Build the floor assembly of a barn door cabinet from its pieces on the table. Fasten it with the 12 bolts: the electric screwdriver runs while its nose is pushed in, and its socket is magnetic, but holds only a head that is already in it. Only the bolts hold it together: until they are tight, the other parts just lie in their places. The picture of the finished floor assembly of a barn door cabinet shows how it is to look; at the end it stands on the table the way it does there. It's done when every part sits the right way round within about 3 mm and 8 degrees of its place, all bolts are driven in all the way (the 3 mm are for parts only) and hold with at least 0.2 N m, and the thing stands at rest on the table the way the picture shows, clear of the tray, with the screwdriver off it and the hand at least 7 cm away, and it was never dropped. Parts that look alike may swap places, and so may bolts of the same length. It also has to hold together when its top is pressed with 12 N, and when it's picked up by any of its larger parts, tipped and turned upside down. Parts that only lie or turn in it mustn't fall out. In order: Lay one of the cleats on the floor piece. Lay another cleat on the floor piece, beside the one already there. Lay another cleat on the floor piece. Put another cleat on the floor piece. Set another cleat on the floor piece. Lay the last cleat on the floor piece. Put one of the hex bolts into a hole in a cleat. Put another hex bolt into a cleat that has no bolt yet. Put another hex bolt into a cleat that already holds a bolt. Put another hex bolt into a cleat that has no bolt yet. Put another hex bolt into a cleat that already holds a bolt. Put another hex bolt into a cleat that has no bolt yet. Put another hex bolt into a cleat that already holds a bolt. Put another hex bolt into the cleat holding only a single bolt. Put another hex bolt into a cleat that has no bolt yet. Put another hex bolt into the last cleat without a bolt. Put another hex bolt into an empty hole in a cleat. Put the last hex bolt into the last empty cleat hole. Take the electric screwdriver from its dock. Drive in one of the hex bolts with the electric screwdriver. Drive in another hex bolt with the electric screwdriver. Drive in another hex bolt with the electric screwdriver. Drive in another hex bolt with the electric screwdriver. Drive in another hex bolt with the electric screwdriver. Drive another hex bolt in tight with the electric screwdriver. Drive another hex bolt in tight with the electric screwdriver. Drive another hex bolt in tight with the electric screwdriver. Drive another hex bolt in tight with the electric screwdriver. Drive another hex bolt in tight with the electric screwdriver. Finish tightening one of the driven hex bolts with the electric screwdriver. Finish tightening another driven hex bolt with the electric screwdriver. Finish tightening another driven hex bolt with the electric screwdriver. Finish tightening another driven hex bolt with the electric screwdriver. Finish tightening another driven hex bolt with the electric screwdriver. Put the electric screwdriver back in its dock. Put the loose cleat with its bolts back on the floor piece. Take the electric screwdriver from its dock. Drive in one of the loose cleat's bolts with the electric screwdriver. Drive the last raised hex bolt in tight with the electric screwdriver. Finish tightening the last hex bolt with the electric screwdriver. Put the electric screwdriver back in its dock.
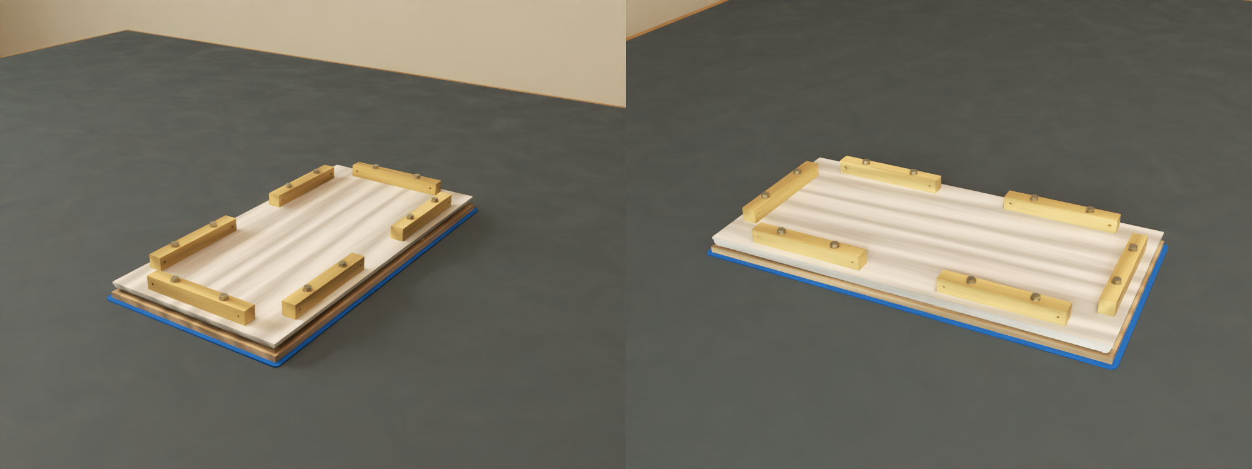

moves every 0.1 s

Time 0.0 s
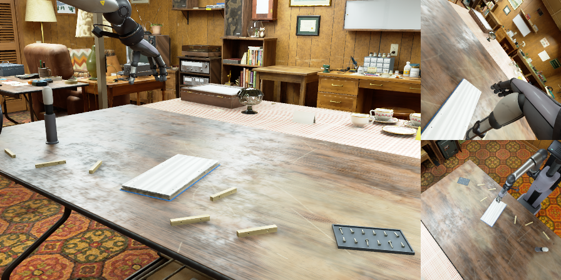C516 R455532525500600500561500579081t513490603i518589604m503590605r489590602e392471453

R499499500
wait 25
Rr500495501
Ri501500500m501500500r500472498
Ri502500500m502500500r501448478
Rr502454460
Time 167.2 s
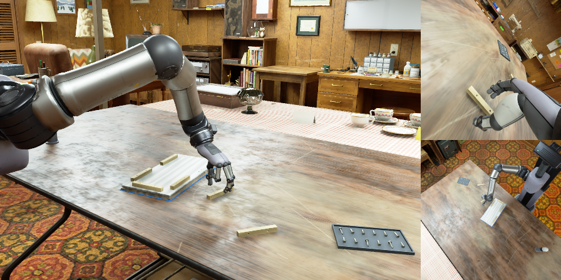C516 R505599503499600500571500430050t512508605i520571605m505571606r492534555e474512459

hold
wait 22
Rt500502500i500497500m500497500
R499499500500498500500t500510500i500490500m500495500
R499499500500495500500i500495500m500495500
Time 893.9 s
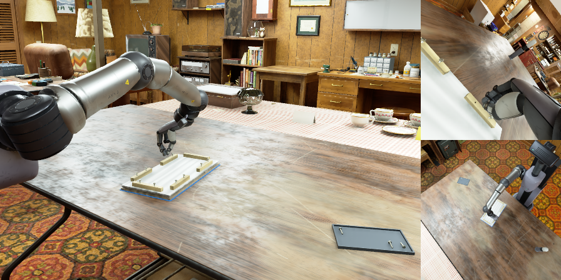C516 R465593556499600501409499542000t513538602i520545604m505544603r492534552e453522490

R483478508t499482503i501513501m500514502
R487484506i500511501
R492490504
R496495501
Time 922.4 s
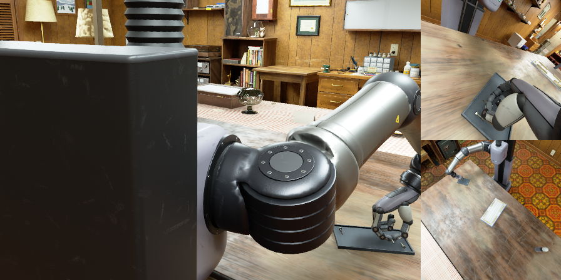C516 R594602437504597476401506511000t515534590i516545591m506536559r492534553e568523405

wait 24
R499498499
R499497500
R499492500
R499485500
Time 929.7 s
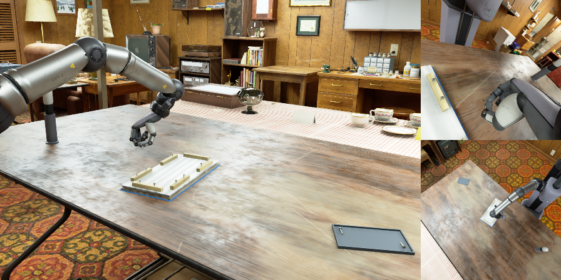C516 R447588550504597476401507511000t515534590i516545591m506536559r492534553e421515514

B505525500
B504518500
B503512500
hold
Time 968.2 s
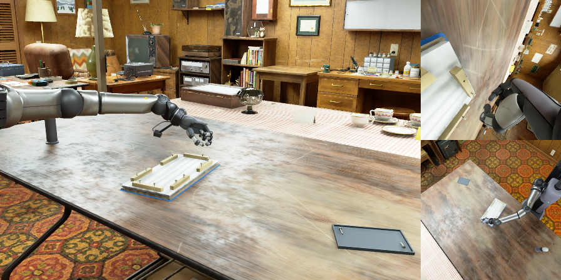C516 R498590561549558435574512566002t514528591i515550591m506536562r492534555e396551535

B491455500
B489447501
B488441501
B487436500
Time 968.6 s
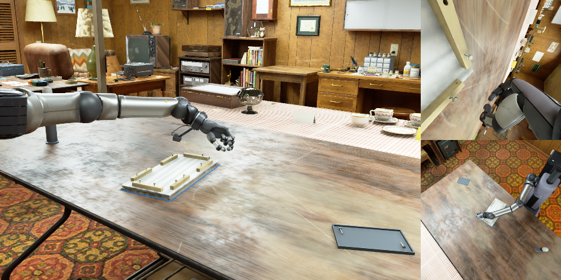C516 R516590547549558435574512566002t514528591i515550591m506536562r492534555e413551523

B486433500
B486431500
B486430500
B486432500
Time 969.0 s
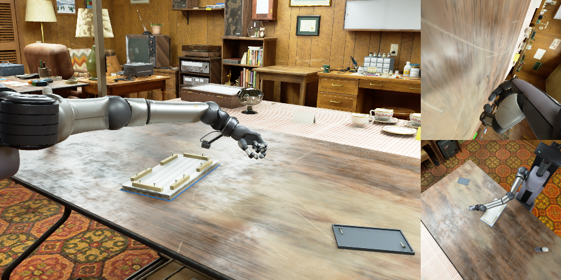C516 R539590530549558435574512566002t514528591i515550591m506536562r492534555e436551505

B487436501
B488442501
R497498501 B489449500
B491457500
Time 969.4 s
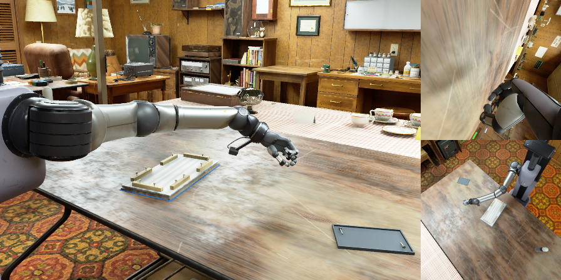C516 R558590515549558435574512566002t514528591i515550591m506536562r492534555e456551490

B493466500
B495476500
B497487500
hold
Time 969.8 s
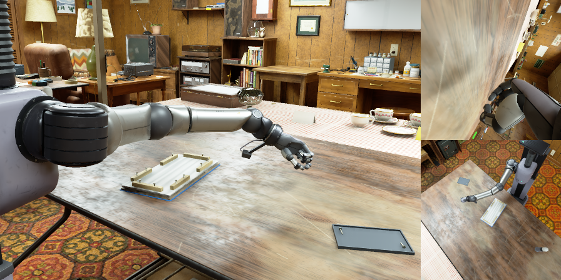C516 R565590510549558435574512566002t514528591i515550591m506536562r492534555e465551484

hold
hold
hold
hold
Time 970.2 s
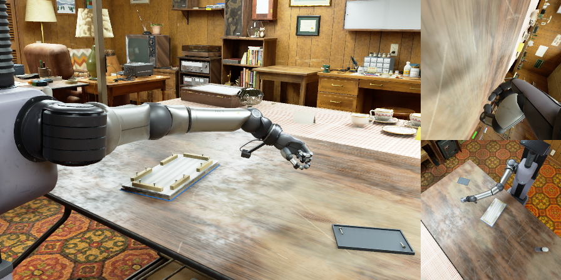C516 R565590510549558435574512566002t514528591i515550591m506536562r492534555e465551484

hold
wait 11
Rt500502500i500499500
R500498498501501501500t500503499i500498499
R501498497503503503500t501506497i501495498m500500498r500500498
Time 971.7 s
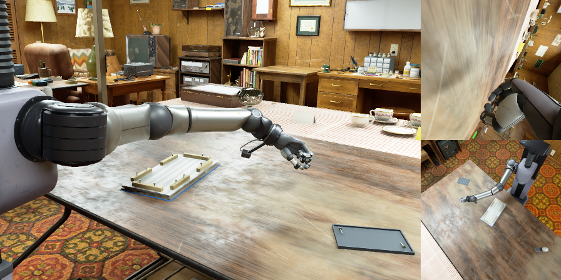C516 R565590510548559435574512566000t514531590i515549591m506536562r492534555e465551484

R503497493507506505500t501509495i501492496m500500497
R505496488510509508500t500499501i500501501m500500501r500500501
R509496479513511510500
R513496470515513511500
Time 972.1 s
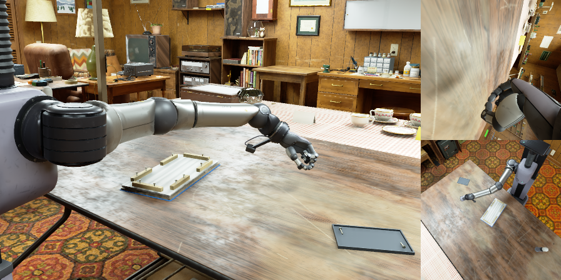C516 R567590506537569438579512560000t515532590i516548591m506536562r492534556e468547483

R517498462517514510500
R521499455518514509500
R523501449518514508500t500499500
R524502444518514508500e524482486
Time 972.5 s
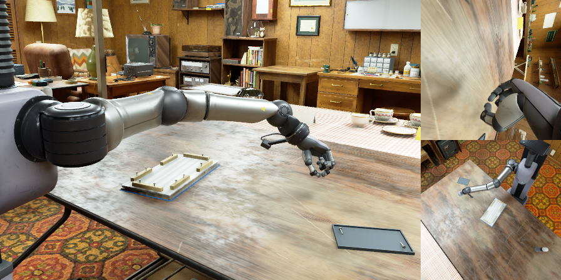C516 R573590493521583448586510550000t515530590i516549591m506536563r492534556e474541480

R524504440518515507500
R525505437518515506500
R525504436518515505500
R524505436518514504500
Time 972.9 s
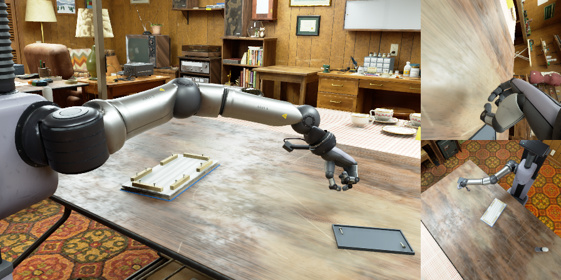C516 R580592474508593463593507537000t514530590i516549591m506536563r492534556e483535474

R524506437519514502500e533483471
R524507438519515502500
R525507439519515501500
R525508441519515500500
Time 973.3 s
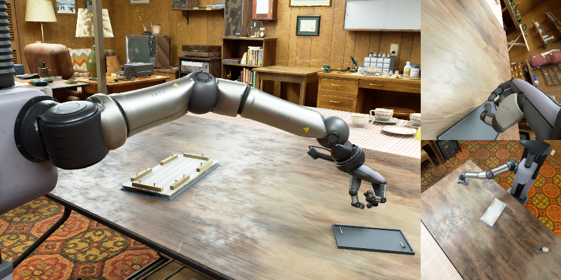C516 R588595456501598482597503523000t514530590i516549591m506536563r492534556e493530464

R524508444519515499500
R522509448519516498500
R519508454519516497500e523503464
R516508461518516497500
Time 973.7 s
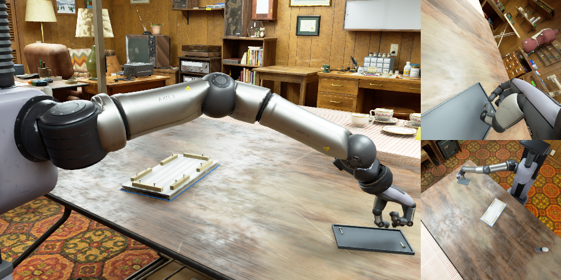C516 R595598441502600502600498507000t514530590i516549591m506536563r492534556e502529451

R512508469517516496500
R508508476517516496500
R504506483514513496500
R502504489511510496500
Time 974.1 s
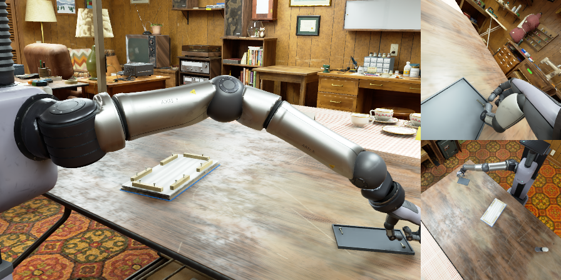C516 R598601434507598519599495490000t514530590i516549591m506536563r492534556e506530444

hold
R500501498
hold
R499499500501501500500
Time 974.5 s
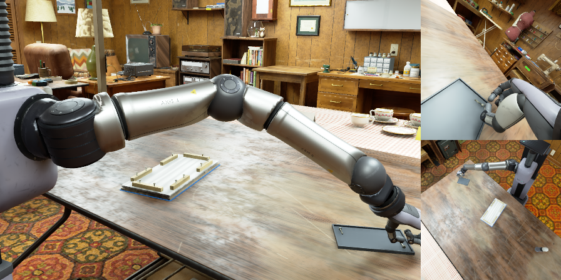C516 R599601433510597522599493486000t514530590i516549591m506536563r492534556e506529443

hold
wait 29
R499499500
R500501502500501500500
R500503504500502500500
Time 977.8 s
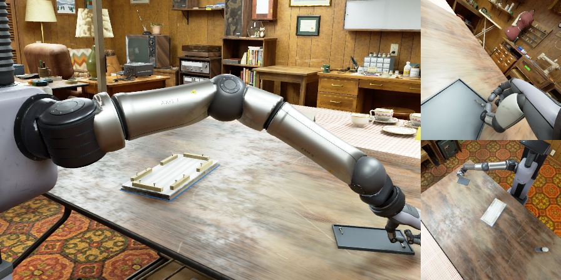C516 R599601433510597523599494485000t514530590i516549591m506536563r492534556e506529443

R500506506500503500500
R499508507500503500500
R499508506
R499507505
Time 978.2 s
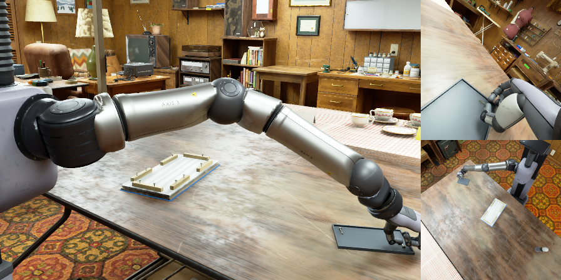C516 R599603435510597522598494483000t514530590i516549591m506536563r492534556e506531444

R499506503
R499504501
hold
hold
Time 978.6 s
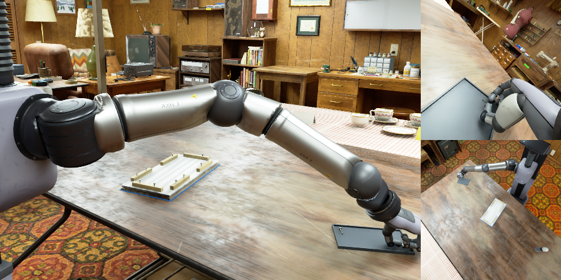C516 R599605436511597522598493482000t514530590i516548591m506536563r492534556e506532444

Ri499501501
Rt500505500i500497501
R499501500500501500500
Ri500496501
Rt500504500i500496500
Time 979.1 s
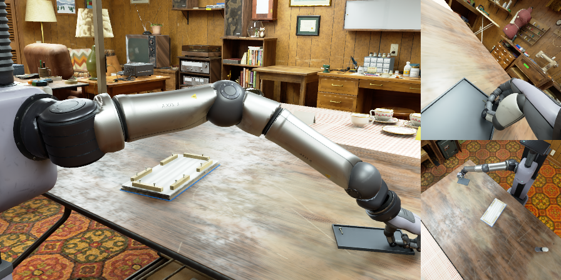C516 R599605436511597522598493481000t515534591i516545592m506536563r492534556e506532444

Rt500500499i500500499m500500499r500500499
Ri500500499m500500498r500500498
Rr500500497
Rm500500498
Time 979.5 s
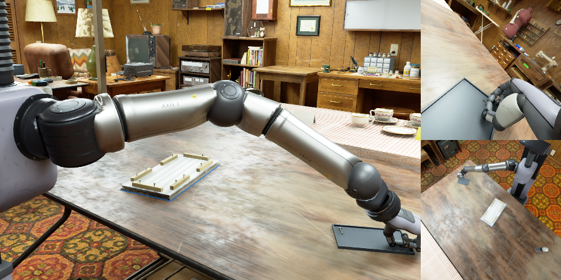C516 R599605436511597522598493481000t514533590i516545591m506536561r492534554e506532444

hold
hold
hold
Rm500500499
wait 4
R498499500
R498497500
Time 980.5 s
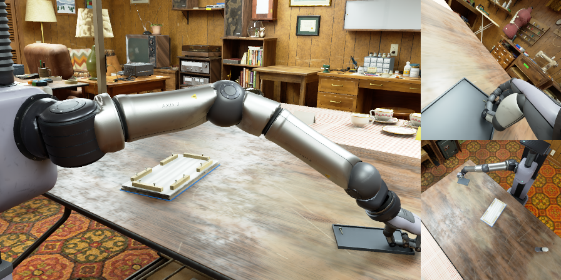C516 R599605436511597522598493481000t514533590i516545591m506536559r492534553e506532444

R499494500
R499490500
R499489500
R499490500
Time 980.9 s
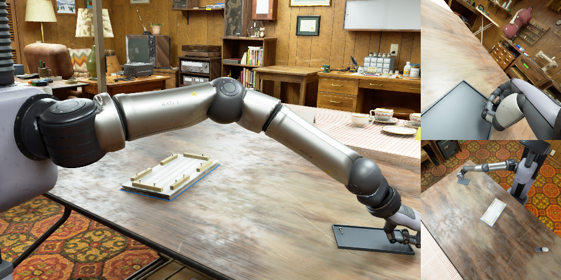C516 R599603436511597522598493481000t514534590i516545591m506536559r492534553e506531445

R499493500
R499495500
hold
hold
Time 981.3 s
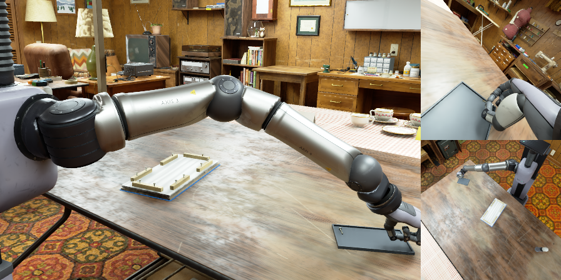C516 R599602436511597522598493481000t514534590i516545591m506536559r492534553e506530445

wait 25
R499497500
R499493500
R499486500
R498478500
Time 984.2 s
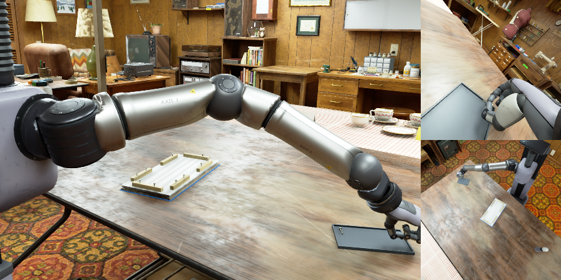C516 R599600436511597522598493481000t514534590i516545591m506536559r492534553e505529445

R498469500
R498466500e494487505
R499470499
R499478499
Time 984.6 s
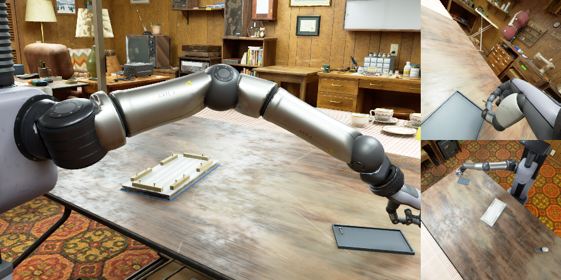C516 R599591436511597522598493481000t514534590i516545591m506536559r492534553e504525446

R499486500
hold
hold
hold
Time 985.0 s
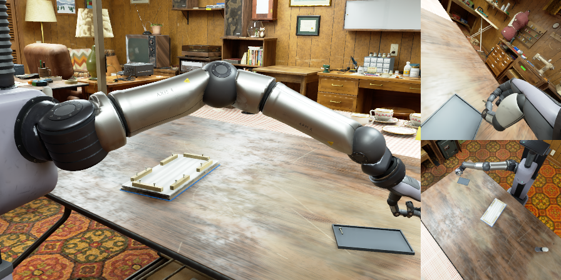C516 R599588436511597522598493481000t514534590i516545591m506536559r492534553e503523447

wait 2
B500501500
B502503499
B502505499
hold
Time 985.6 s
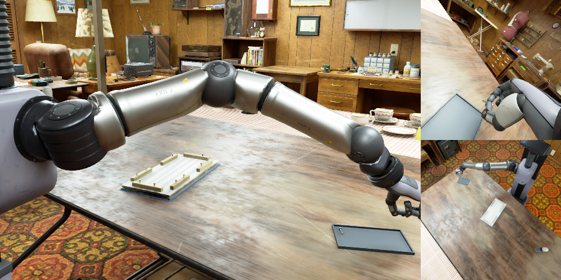C516 R598588437511597522598493481000t514534590i516545591m506536559r492534553e502523447

hold
hold
hold
R499499500
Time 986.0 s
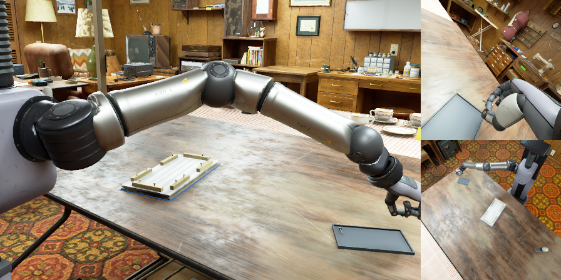C516 R598588436511597522598494481000t514534590i516545591m506536559r492534553e502523448

hold
hold
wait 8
Re502492491
Re503483481
